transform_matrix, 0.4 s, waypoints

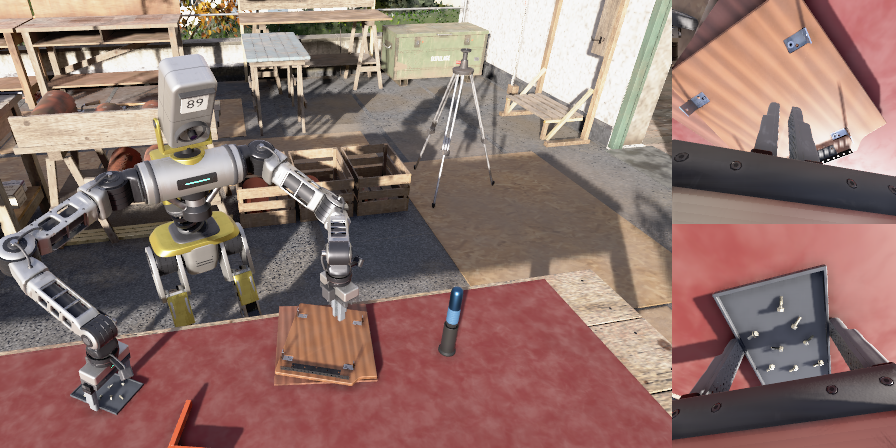R 428 -369 14, -11 -10 -99, 62 -79 1, 96. L 554 223 93, 0 1 -100, 99 12 0, 12. Base. Camera 1394 -281 1005, -73 43 -53, 50 86 0
right matrix: 0.778 0.619 -0.106 0.428 0.611 -0.785 -0.097 -0.369 -0.143 0.011 -0.990 0.014; gripper: 0.096
left matrix: -0.121 0.993 -0.004 0.554 0.993 0.121 0.012 0.223 0.012 -0.002 -1.000 0.093; gripper: 0.012
base: 0.000 0.000 0.000

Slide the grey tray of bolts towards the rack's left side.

right matrix: 0.776 0.620 -0.114 0.395 0.614 -0.784 -0.089 -0.263 -0.145 -0.001 -0.989 0.016; gripper: 0.086
left matrix: -0.121 0.993 -0.004 0.554 0.993 0.121 0.011 0.223 0.011 -0.002 -1.000 0.092
